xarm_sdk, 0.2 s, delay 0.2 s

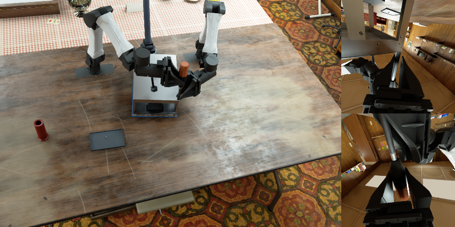R 443 28 1005, 31 95 -1, -95 31 -1, 36. L 444 33 900, 37 -92 -10, 93 37 1, 17. Camera 1401 -410 2071, -58 25 -78, 29 95 9
right.set_servo_cartesian([443.3, 28.1, 1005.3, -129.2, 89.1, -57.4])
right.set_gripper_position(407)
left.set_servo_cartesian([444.2, 32.8, 900.4, 176.2, 84.1, 108.1])
left.set_gripper_position(197)

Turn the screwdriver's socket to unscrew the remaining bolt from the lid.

right.set_servo_cartesian([443.4, 28.0, 1005.4, -130.3, 89.1, -58.5])
right.set_gripper_position(293)
left.set_servo_cartesian([444.7, 32.2, 900.4, 178.3, 84.1, 97.7])
left.set_gripper_position(200)
